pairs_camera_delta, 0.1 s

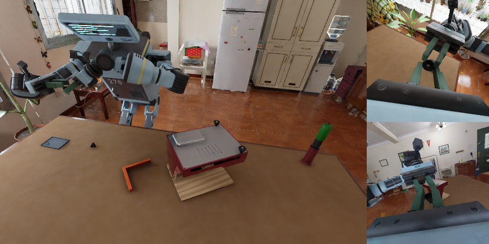R -493 -158 727, 98 5 -20, -20 54 -82, 18. L -474 -139 738, -84 51 21, -12 -55 83, 28. Base. Camera 649, 3 -83 -55

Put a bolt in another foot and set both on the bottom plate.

R: position x=-4 y=-2 z=+0 grip=+5 | L: position x=+0 y=+0 z=+0 grip=-27 | base forward=+0 left=+0 turn_left=+0.0
